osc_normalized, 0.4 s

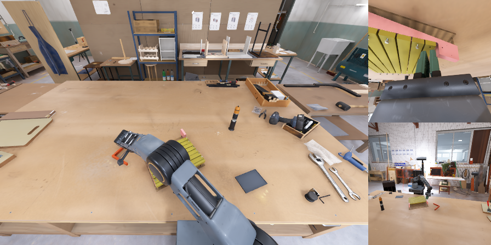R 504 415 865, 29 -19 -94, 49 87 -2, 6. Base. Camera 25 167 1507, 76 1 -65, 1 -100 0

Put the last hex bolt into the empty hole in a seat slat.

[-0.019, 0.018, -0.054, 0.007, 0.000, -0.007, 1.00, 0.000, 0.000, 0.000]
